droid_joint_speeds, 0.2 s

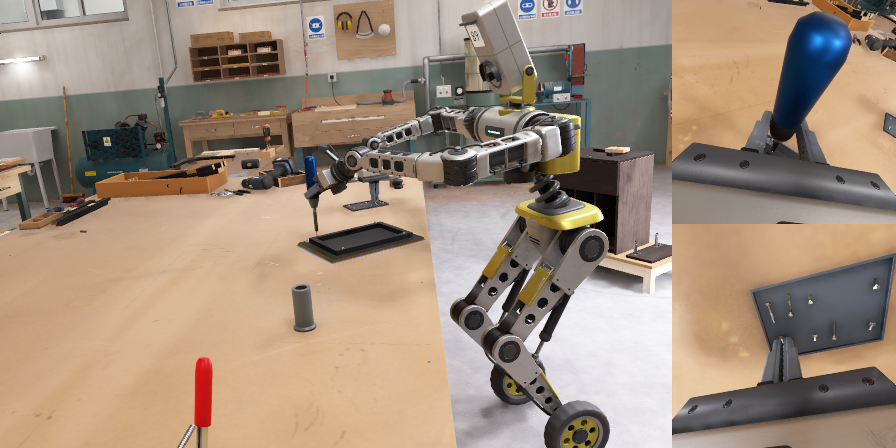R joints 58 90 -70 96 -91 78 -94, 350 -510 15, 0 0 -100, 98 18 0, 2. L joints 82 12 -79 62 -100 36 -2, 656 -81 158, 54 -66 -52, -78 -63 0, 34. Torso joints 296. Base. Camera 937 1622 521, -19 -95 -26, -97 22 -8

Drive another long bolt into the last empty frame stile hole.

[0.03, 0.02, 0.04, 0.03, 0.01, 0.07, 0.01, 0.96, -0.01, 0.00, 0.00, 0.00, 0.00, -0.01, 0.00, 0.78, 0.000, 0.000, 0.000, 0.00]
